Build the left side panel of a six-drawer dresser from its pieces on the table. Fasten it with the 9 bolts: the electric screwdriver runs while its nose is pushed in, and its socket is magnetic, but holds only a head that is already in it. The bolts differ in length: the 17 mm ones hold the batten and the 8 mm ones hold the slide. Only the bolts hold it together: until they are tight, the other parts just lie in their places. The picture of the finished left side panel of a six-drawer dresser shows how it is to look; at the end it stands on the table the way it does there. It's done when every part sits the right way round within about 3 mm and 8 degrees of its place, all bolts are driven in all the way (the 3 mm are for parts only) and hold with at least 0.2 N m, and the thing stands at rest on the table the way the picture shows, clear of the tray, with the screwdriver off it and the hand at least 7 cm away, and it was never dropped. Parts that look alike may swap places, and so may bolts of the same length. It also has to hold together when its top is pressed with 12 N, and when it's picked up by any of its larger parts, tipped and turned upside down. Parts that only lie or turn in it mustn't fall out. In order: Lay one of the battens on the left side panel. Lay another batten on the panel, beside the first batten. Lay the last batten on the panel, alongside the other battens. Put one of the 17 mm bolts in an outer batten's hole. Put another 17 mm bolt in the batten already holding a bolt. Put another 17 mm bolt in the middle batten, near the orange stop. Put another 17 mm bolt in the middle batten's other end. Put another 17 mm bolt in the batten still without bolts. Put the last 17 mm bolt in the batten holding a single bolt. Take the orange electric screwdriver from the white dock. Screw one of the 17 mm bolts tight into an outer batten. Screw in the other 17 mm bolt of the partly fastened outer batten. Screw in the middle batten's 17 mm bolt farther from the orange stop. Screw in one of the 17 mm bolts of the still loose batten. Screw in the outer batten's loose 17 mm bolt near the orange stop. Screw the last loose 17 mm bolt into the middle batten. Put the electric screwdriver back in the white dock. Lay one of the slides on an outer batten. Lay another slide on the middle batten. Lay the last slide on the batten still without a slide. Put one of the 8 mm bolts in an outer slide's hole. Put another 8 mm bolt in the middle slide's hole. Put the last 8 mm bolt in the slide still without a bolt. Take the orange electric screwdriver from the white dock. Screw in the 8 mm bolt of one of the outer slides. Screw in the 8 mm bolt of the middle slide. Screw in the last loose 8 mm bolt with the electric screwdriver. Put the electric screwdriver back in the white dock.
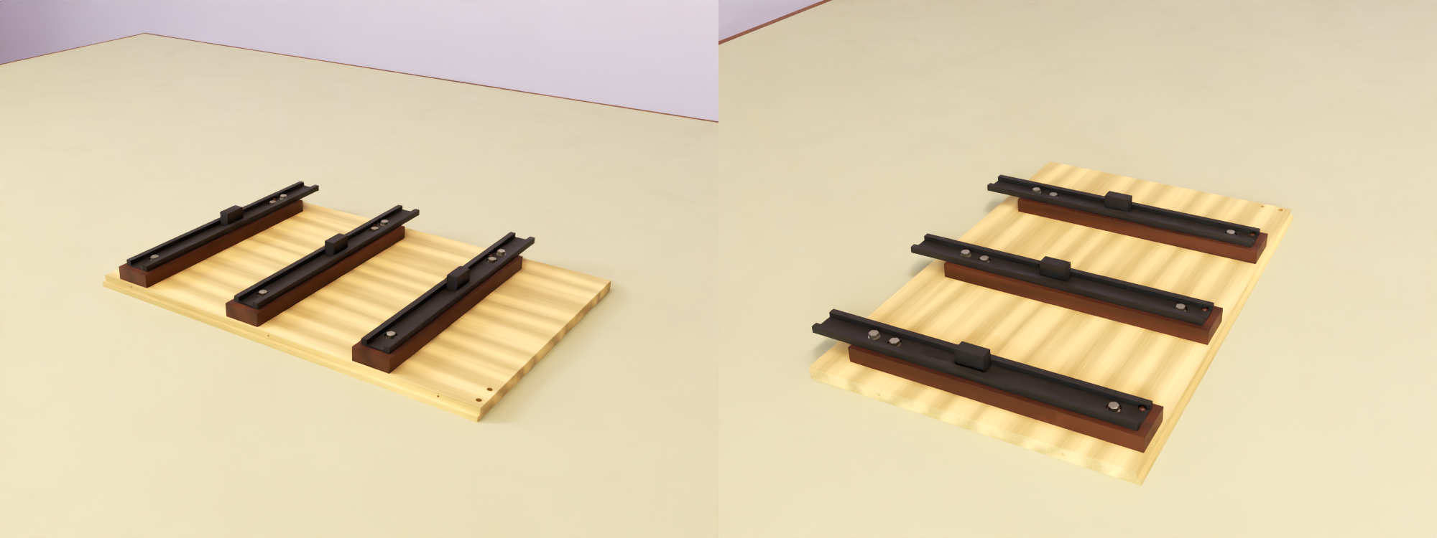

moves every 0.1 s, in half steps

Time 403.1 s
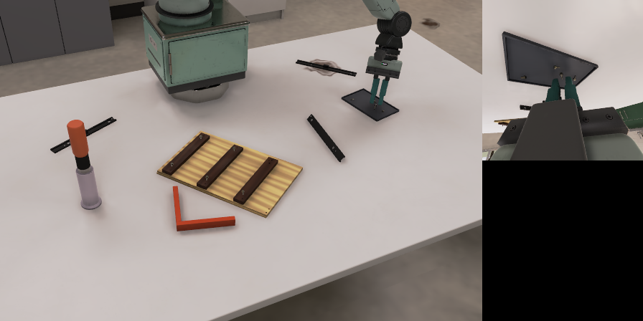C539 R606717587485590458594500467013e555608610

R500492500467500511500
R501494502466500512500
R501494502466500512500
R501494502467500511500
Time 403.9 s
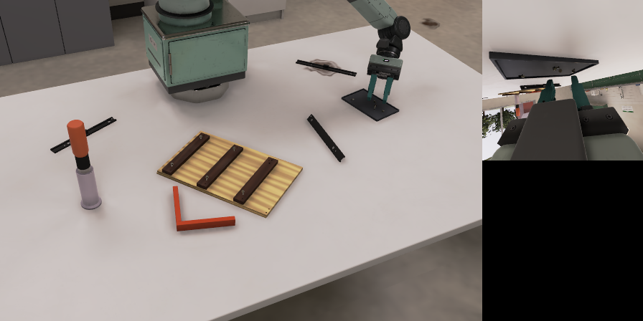C539 R606715587473560425594500467034e556631627

R501498502490500503500
hold
hold
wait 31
R500500500500500500477
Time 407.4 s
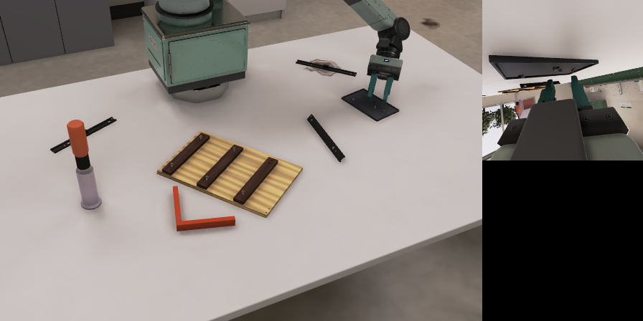C539 R606715587473558423594500467034e555634628

R499502498500502500500
R499506498500506500500
R499510498500508500500
R499512498498508501500
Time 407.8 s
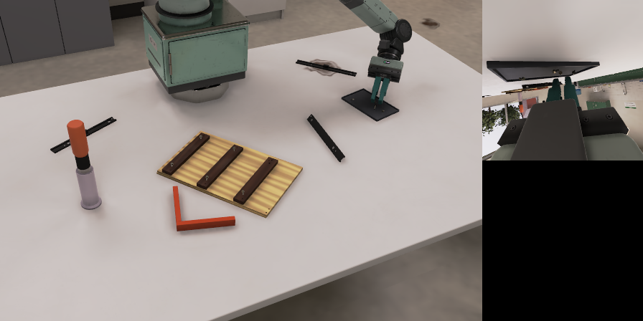C539 R606716587470558424593500463011e555638626

R500514500
R498514501
R500510500
R503506501
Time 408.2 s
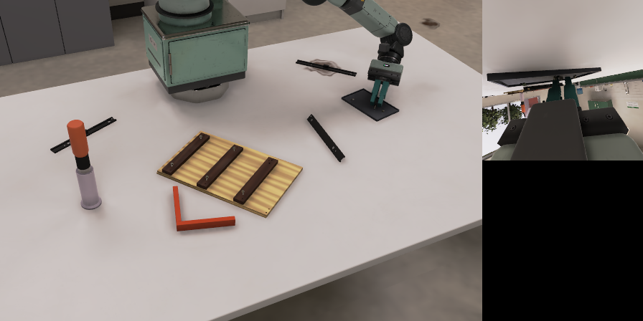C539 R606718587469557424592500462011e555643626

R500504500
R500504500
hold
hold
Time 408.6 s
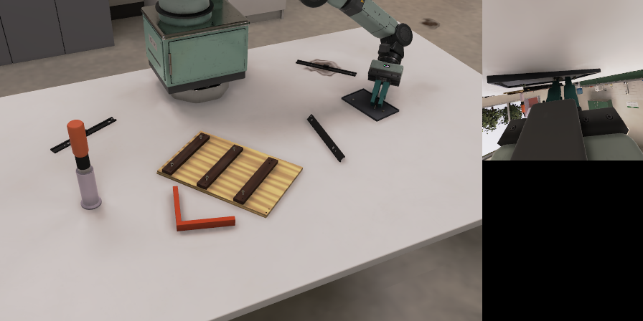C539 R606719587469557424592500462011e554645625

hold
R499502498502500499489
hold
hold
hold
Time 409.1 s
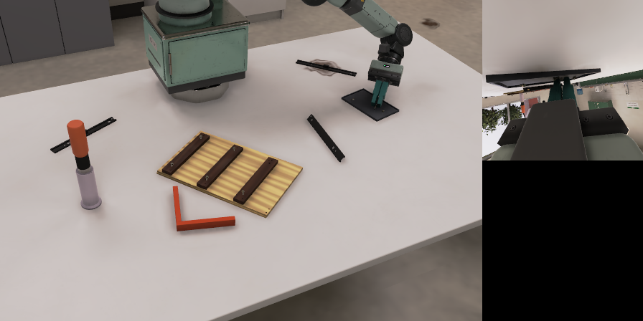C539 R606719587469558424592500462006e555644625

hold
hold
hold
hold
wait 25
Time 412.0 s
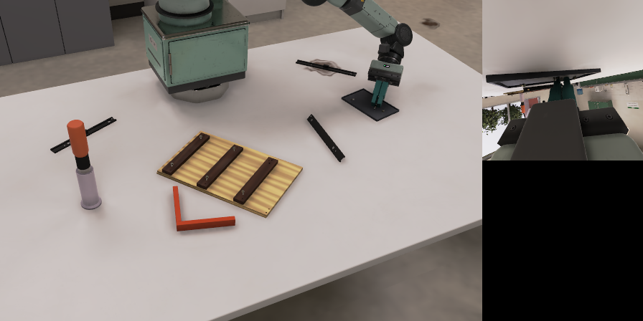C539 R606719587469558424592500462006e555644625

hold
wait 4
R498496501
R497490499
R492480493504506500500
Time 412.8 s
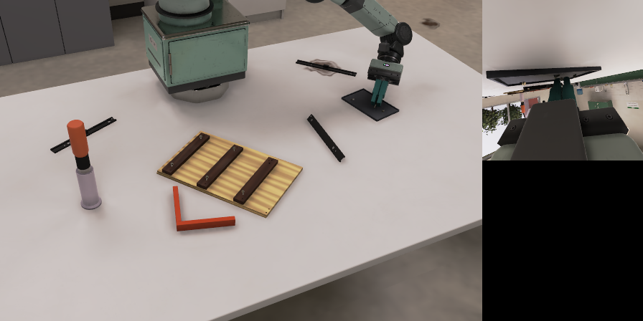C539 R606717587469558425592500461006e555641626

R482472485508512498500
R471468473514518492500
R458466462519526489500
R441470448524534486500e498388444
